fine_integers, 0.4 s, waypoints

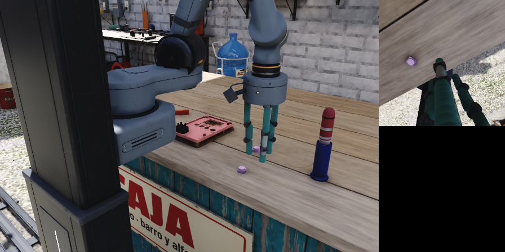R 292 -228 865, 1 0 -100, 23 -97 0, 42. Base. Camera -362 -597 1242, 67 63 -38, 68 -73 -2
29157,-22823,86480,31184,3610,78,4195,0,0,0

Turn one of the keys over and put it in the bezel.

32753,-14296,80750,30964,5308,-5,4194,1,-1,0
